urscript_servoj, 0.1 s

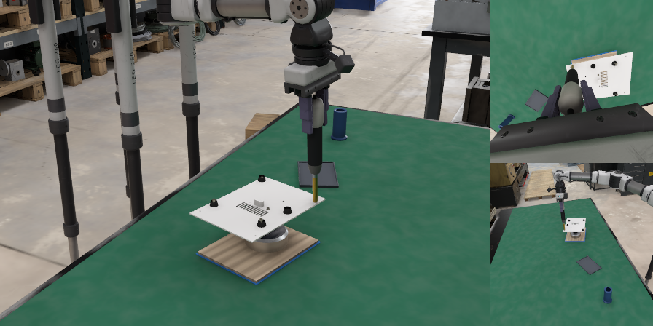R joints 69 98 -88 56 -79 94 3, 755 -405 268, 4 8 -100, -24 -97 -9, 35. Torso joints 677. Base. Camera 1157 -1437 670, -43 81 -40, 88 47 -1
servoj([1.1958, 1.7116, -1.5434, 0.9844, -1.3802, 1.6480, 0.0461])
rq_move(174)
set_torso([0.677])
set_base([0.000, 0.000, 0.0000])

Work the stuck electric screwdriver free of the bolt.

servoj([1.2099, 1.6726, -1.5375, 0.9600, -1.3602, 1.6399, 0.0183])
rq_move(199)
set_torso([0.676])
set_base([0.000, 0.000, 0.0006])
